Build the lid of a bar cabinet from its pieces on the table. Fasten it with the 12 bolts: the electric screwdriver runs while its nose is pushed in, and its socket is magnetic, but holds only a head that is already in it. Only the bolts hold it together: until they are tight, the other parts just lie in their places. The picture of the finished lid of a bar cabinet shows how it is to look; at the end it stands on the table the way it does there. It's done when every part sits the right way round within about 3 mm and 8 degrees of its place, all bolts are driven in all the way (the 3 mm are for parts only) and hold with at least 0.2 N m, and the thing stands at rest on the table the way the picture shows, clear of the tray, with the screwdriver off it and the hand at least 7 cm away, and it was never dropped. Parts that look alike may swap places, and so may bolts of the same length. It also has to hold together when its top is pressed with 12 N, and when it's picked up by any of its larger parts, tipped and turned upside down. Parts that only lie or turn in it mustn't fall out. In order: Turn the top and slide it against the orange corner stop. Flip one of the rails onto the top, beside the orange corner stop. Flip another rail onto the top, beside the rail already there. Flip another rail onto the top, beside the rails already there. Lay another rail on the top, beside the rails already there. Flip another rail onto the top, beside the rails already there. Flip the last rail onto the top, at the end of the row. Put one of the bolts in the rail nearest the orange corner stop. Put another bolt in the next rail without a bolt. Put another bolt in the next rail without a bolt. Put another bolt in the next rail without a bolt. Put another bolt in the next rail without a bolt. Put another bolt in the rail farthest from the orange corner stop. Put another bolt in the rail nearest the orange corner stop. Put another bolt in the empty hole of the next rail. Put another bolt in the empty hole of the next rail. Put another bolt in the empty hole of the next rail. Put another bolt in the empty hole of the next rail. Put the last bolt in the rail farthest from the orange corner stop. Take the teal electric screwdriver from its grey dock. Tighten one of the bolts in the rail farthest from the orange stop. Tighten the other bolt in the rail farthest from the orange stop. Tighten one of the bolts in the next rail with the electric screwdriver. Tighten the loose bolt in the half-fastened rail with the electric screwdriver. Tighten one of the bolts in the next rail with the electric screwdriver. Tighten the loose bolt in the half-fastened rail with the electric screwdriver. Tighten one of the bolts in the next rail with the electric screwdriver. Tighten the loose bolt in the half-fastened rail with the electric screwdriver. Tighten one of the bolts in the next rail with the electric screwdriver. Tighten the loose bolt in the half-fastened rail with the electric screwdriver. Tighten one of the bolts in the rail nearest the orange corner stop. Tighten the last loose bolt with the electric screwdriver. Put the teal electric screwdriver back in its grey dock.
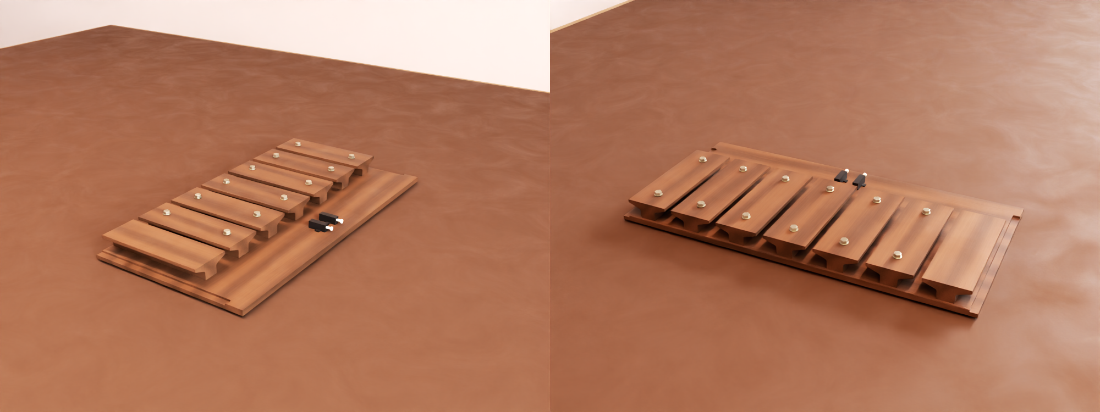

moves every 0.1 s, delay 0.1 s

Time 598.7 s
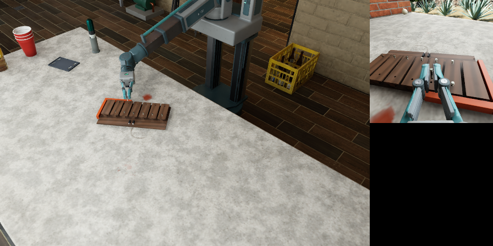C543 R435718535510518402401502490006e446701606

hold
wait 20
R500501501
R500503501500501500500
R500504501
R500504501501501500500
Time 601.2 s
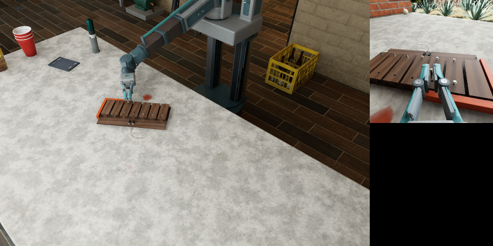C543 R435720535511518402401502489006e447703606

R500503500
R500503500
R500503500
hold
R500502500
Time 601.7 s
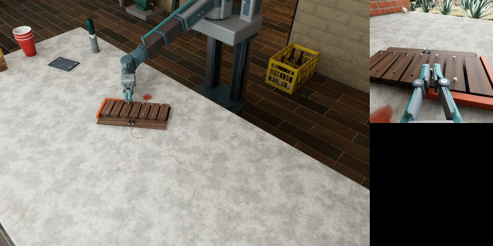C543 R435721535510518402400502490006e447704606

R500503500
R500504500
R500504500
R500504500
R500504500
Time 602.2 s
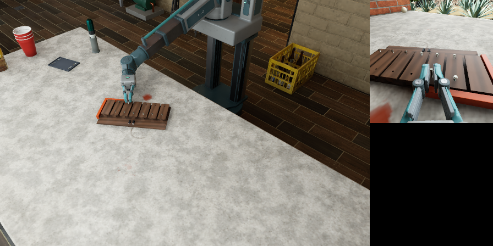C543 R435722535510518402400502490006e447705606

hold
R500502500
hold
hold
hold
hold
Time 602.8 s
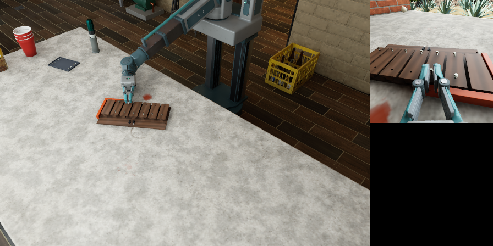C543 R435724535510518402400502490006e447706606

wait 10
R500500500500500500514
R500500500500500500504
hold
hold
hold
hold
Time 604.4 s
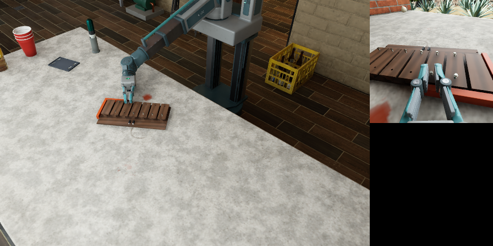C543 R435724535510518402400502490010e447706606

hold
hold
hold
hold
hold
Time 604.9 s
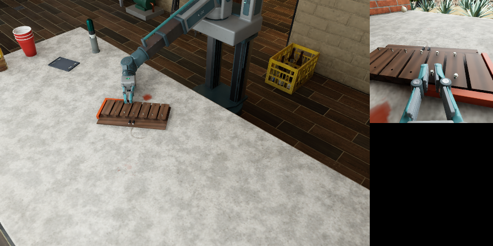C543 R435724535510518402400502490010e447706606

hold
hold
hold
hold
hold
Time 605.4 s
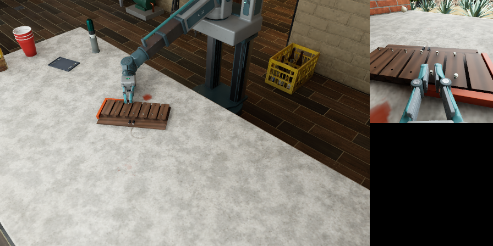C543 R435724535510518402400502490010e447706606

hold
hold
hold
hold
hold
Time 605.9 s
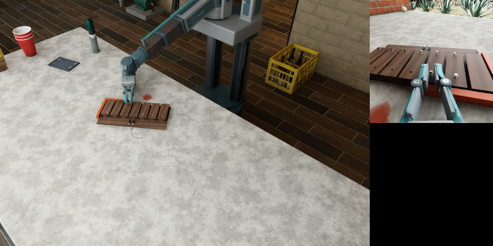C543 R435724535510518402400502490010e447706606

hold
hold
hold
hold
hold
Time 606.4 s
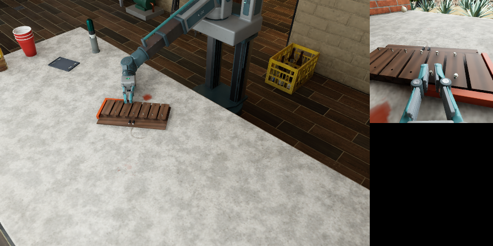C543 R435724535510518402400502490010e447706606

hold
hold
hold
hold
hold
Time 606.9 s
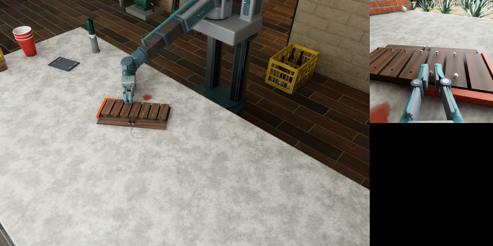C543 R435724535510518402400502490010e447706606

hold
hold
hold
hold
R500497500
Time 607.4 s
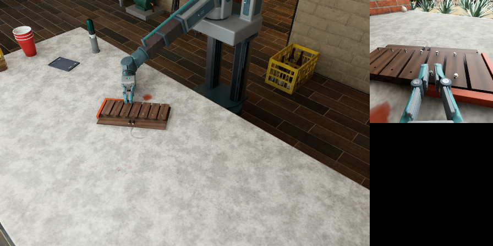C543 R435724535510518402400502490010e447706606

R500492500
R497487503501500499500
R491483508504500498500
R480483518509501496500
R468485530514501494500
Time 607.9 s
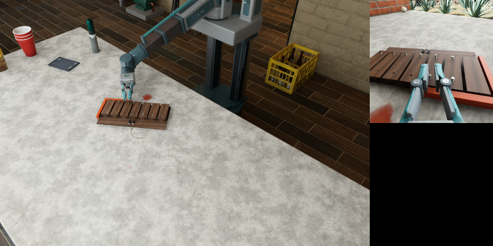C543 R433719537510522403401504491010e445700608

R460489539518502492500
R455493544520503491500
R453495546522504491500
R453496546522504492500
R453497546522505492500
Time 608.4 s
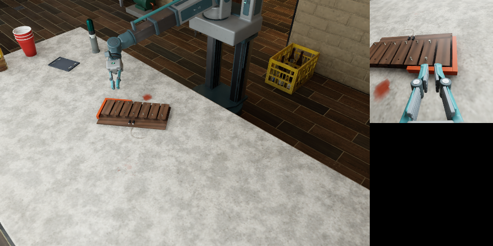C543 R417715553511544411401517497010e432688616

R454499544522505492500
R453500544522506492500
R453501544522506493500
R453502544522506493500
R453502544521507494500
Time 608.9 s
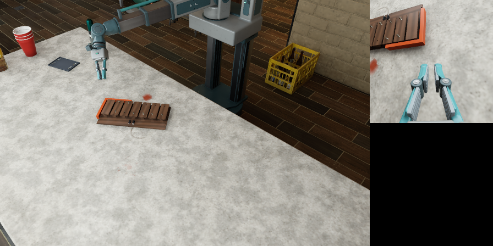C543 R397715571511569428404527511010e414675623

R452503544521507494500
R452503544522508495500
R452504544522508495500
R453504545522508496500
R454505546522508496500
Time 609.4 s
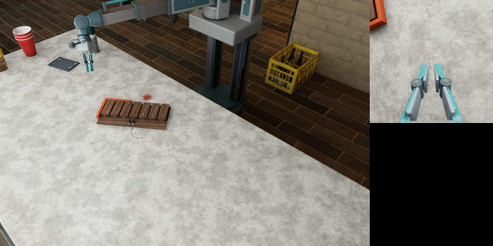C543 R377716590511587451409528530010e395667628

R454505545522509497500
R454505545522509498500
R453506544522509498500
R453508545521509499500
R454510543521509499500
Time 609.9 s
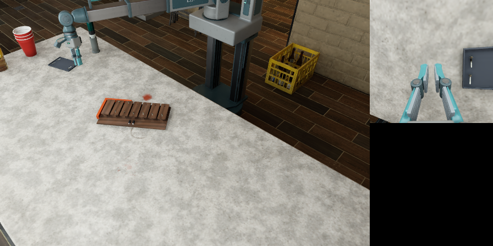C543 R357718609510597479415520550010e377663630

R462513536518508500500
R474516525513505500500
R487515514
R495510505503501500500
hold
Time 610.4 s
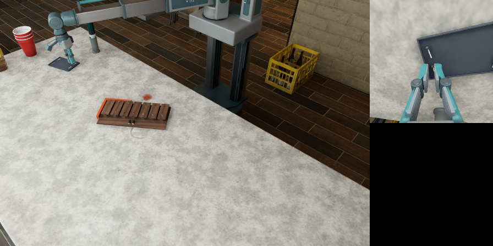C543 R345724621510599498420510560010e363667631

hold
hold
R500500500
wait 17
R501503500
R502505500500501500500
R502508501
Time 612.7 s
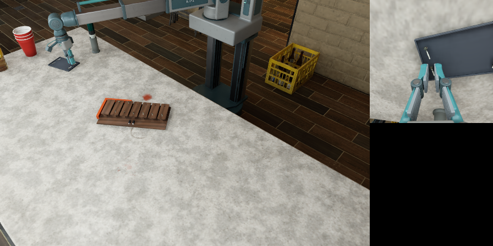C543 R345725621510599498420509560010e362668631

R501508501
R500507501
R500505500
R500504500
hold
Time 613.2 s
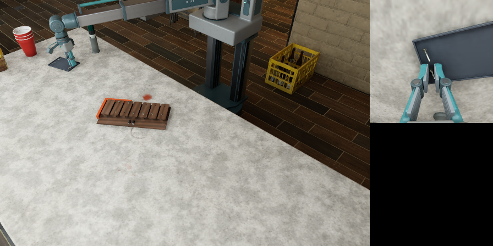C543 R345728621510599498421509561010e363670631

R498502501
R497502501
R495502502
R494503502
hold
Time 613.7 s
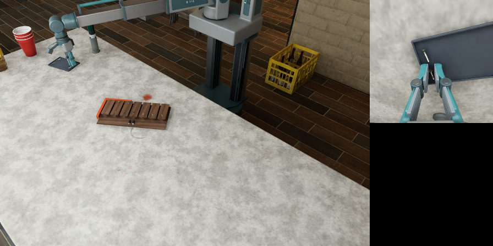C543 R344728622510599498421509561011e362671631

hold
R499501500
hold
hold
hold
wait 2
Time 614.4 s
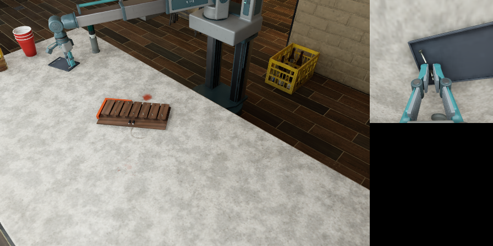C543 R343728622510599498421509561010e361671632

hold
hold
hold
R499501500500500500490
hold
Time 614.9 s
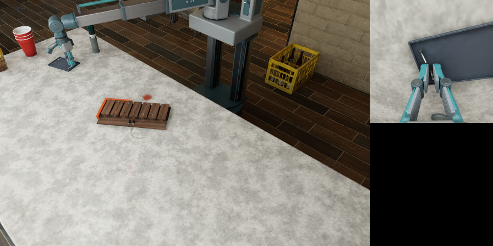C543 R344728622510599498421509561010e361671632

hold
hold
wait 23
R500499499
R501493498
R506487494497499500500
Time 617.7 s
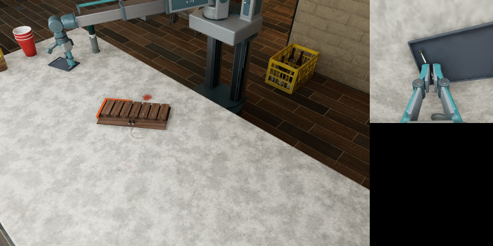C543 R343728622510599498421509561006e361671632

R519482484492497500500
R532482473487495501500
R543484462483494501500
R549486457481493501500
R552488456479493501500
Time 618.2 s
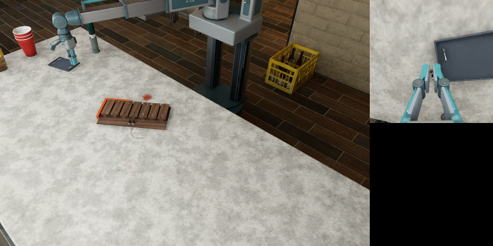C543 R352722614510599487418515555006e370666631

R552490455479492502500
R552491455479493502500
R551492454479493503500
R551494455478493503500
R552495455478493504500
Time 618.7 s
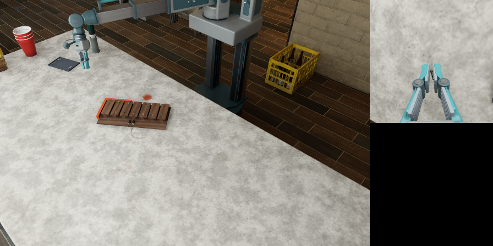C543 R374717596510591460413527540006e391666629

R552496455478493504500
R553496455479494504500
R553495455479494505500
R553494455479494505500
R551494455478495506500
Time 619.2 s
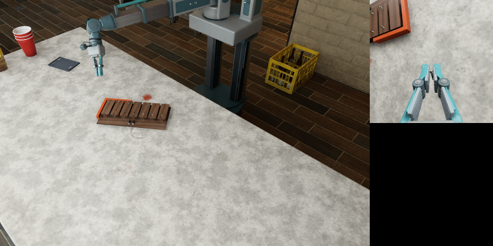C543 R396715577509575435408531523006e412671625

R550494455478495506500
R550495456478496506500
R550496457479496507500
R551498458479496507500
R550499458479497507500
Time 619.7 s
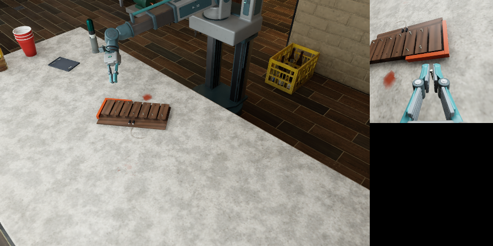C543 R417713558509553416404527507006e432680620

R550500458479497507500
R549503457479498507500
R547506458480498508500
R542509462482499507500
R529514474488499505500
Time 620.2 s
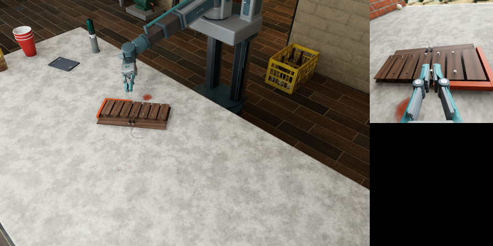C543 R438713540508526404401517496006e451693611

R516516485493500502500
R506512494
hold
hold
hold
